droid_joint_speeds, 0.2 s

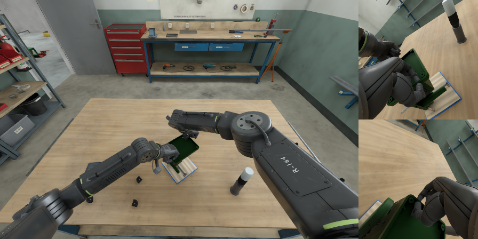R joints 80 1 -115 53 68 -76 116, 608 -46 200, -9 9 -99, 60 -79 -13, 0, tips 15 35 89, 16 46 92, 5 38 53, -8 36 47, -18 35 43. L joints 32 32 -54 104 44 -55 1, 478 34 201, 4 -8 -100, -60 79 -9, 0, tips 15 -33 91, 16 -45 90, 6 -37 53, -8 -36 47, -18 -35 43. Torso joints 877. Base. Camera 138 1 792, 72 0 -69, 0 -100 0

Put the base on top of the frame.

[-0.05, -0.08, -0.01, -0.17, 0.02, -0.06, -0.11, 1.00, 0.000, 0.000, 0.000, 0.000, 0.000, 0.000, 0.000, 0.000, 0.000, 0.000, 0.000, 0.000, 0.000, 0.000, 0.000, -0.05, 0.00, 0.03, -0.06, 0.08, 0.11, -0.03, 1.00, 0.000, 0.000, 0.000, 0.000, 0.000, 0.000, 0.000, 0.000, 0.000, 0.000, 0.000, 0.000, 0.000, 0.000, 0.000, 0.000, 0.000, 0.000, 0.00]
